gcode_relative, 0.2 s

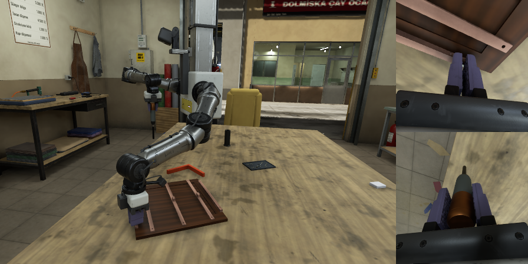R 301 -11 1022, 0 -21 -98, -100 0 0, 30. L 484 725 792, 0 0 -100, -23 97 0, 5. Base. Camera 528 1366 1235, -35 -90 -25, -94 35 2

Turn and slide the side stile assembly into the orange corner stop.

T1 G91 G1 X0.0 Y0.0 Z0.0 A0.0 B0.0 C0.0 S0.2
T2 G91 G1 X0.6 Y0.2 Z0.0 A0.0 B0.0 C5.3 S0.3
